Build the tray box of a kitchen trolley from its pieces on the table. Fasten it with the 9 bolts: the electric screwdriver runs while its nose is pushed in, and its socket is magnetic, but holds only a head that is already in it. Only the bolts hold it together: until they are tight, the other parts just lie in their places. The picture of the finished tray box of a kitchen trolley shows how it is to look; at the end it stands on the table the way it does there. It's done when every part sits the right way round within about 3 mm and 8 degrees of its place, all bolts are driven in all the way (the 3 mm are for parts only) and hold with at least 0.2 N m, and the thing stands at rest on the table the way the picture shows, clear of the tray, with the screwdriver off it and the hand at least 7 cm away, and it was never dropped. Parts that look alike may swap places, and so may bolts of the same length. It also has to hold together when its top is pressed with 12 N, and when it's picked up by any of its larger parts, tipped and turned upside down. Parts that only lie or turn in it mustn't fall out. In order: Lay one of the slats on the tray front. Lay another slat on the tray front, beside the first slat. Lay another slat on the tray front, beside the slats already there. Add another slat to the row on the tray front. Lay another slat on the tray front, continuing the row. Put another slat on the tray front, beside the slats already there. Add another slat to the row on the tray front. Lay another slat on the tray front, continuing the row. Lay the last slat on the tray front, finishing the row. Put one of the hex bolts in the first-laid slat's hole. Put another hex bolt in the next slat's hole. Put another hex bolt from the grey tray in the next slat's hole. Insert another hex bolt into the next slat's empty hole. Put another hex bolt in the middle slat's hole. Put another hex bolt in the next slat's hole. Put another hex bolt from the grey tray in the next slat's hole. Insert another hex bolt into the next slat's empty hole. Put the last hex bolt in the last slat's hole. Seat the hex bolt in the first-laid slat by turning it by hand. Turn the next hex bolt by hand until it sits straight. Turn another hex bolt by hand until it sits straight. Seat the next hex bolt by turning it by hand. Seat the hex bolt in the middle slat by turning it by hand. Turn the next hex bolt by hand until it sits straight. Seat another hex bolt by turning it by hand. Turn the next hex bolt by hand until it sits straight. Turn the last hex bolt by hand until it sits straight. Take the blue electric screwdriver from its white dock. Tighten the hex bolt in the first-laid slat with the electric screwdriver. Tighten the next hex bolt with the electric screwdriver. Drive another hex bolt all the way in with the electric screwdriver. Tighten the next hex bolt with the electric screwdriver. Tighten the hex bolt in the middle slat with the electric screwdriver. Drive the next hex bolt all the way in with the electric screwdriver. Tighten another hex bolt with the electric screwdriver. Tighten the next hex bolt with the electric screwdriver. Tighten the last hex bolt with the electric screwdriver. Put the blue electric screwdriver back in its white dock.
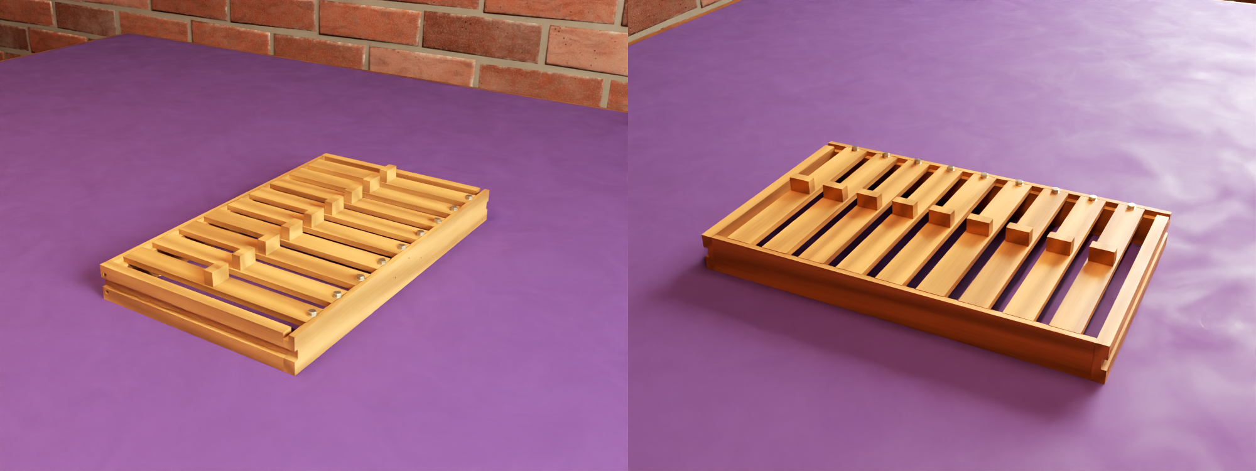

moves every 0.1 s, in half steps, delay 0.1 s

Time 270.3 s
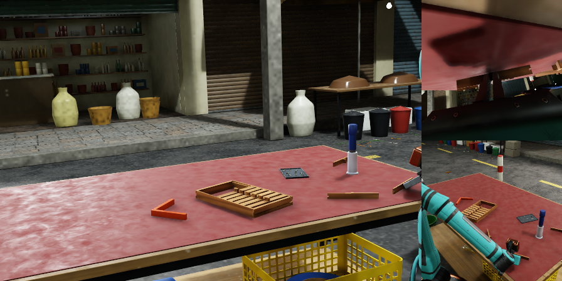C510 R672629669440558556431500427007

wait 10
R499494499
R499480499500498500500
R492464500500494497500
R468456497496482493500
R439456496491468487500
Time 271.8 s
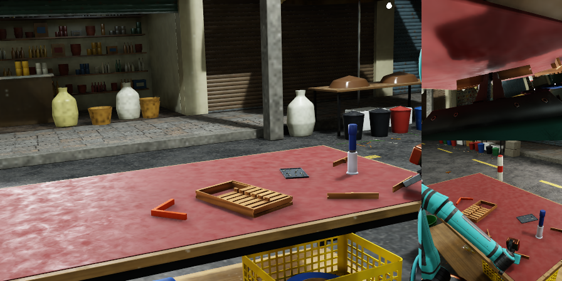C510 R671626669440558555432500426006

R411462498486452481500
R395470498485442474500
R381476497486436471500
R377480495488434468500
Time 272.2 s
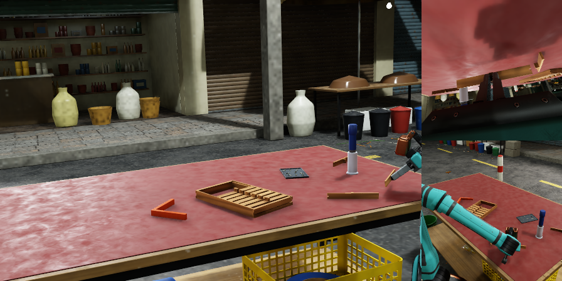C510 R658620669436569535453500412006

R377482494491434467500
R379482494494434466500
R379484494500434467500
R381486494503434468500
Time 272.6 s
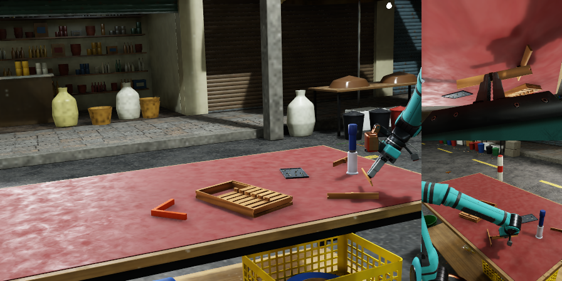C510 R636617668444583505492500400006

R380488494507434468500
R378490495508434469500
R376490496511434470500
R374492497516434472500
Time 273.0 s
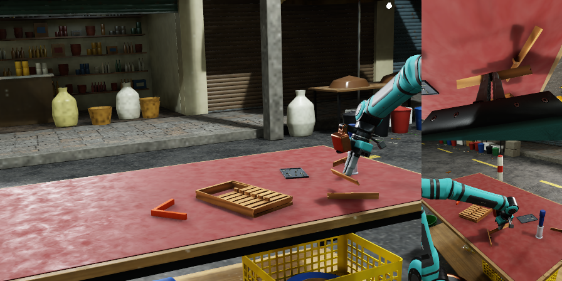C510 R614615667465593489532501405006

R372490496521432472500
R372490496524432475500
R371490496525432476500
R372492496528432479500
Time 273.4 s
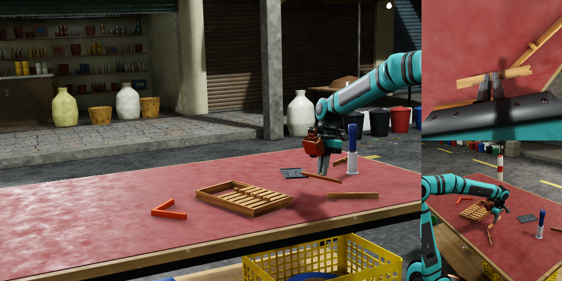C510 R595614667485598489564501423006

R373492497531432484500
R375490495532432487500
R373492497534432491500
R372494499536432494500
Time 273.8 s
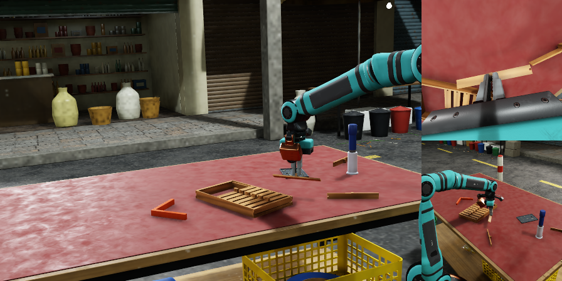C510 R569612666501600506592502461006

R372496498537430497500
R373496497537430501500
R373500495534430506500
R374502497534432509500
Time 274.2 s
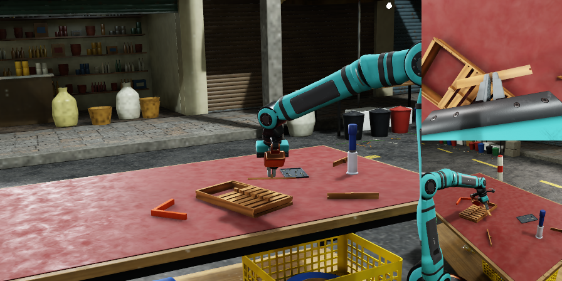C510 R546612666497596528600502504006

R377504498532432513500
R383504499531434516500
R401510497526444516500
R420518498521454515500
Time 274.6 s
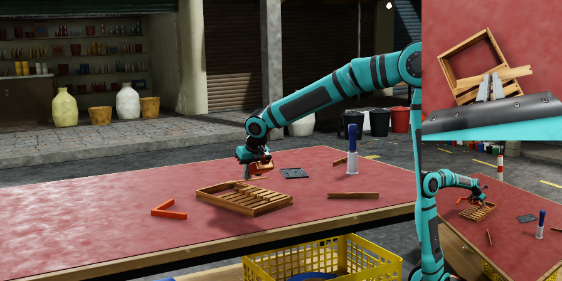C510 R524613666477588541589503545006

R449526499514470511500
R476530500
R496522499
hold
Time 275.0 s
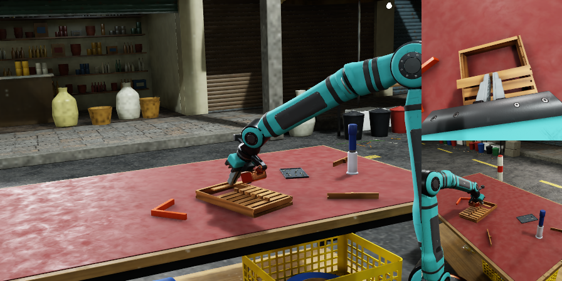C510 R512617666462582543577503563006

R503500500
hold
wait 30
R503492500
R503480500
